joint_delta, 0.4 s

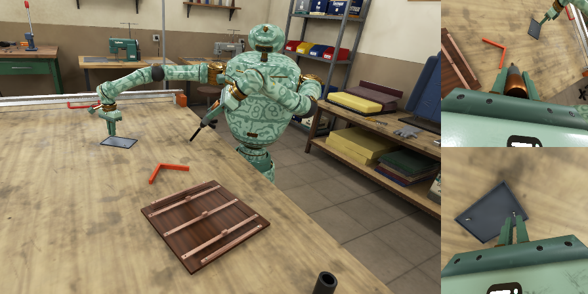R joints 96 78 -94 60 123 -93 -156, 464 -660 36, 1 0 -100, -26 -96 0, 9. L joints 99 0 -55 62 122 -97 16, 591 -123 270, -5 -70 -72, -94 -20 26, 30. Torso joints 201. Base. Camera 1481 127 598, -87 -20 -45, -26 96 8

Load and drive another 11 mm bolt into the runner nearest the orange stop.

R493506500507499506485501 L500501501501501500500471 B500500500
